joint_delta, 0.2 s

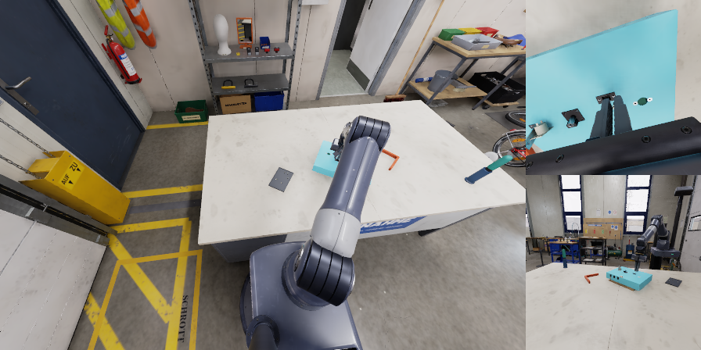R joints 31 74 46 0 48 0, 635 -342 102, 19 -11 -98, 52 86 1, 6. Torso joints 586. Base. Head -6 54. Camera 15 145 843, 58 -6 -81, -10 -99 0

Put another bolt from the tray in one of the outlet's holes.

R499505500500494500499 B500500500
